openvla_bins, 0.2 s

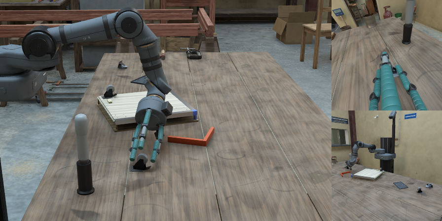R -68 126 1460, -14 69 -71, -89 -40 -21, 56. Base. Camera 649, -1 -94 -33

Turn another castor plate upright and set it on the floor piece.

128 128 127 149 131 123 112 128 128 128
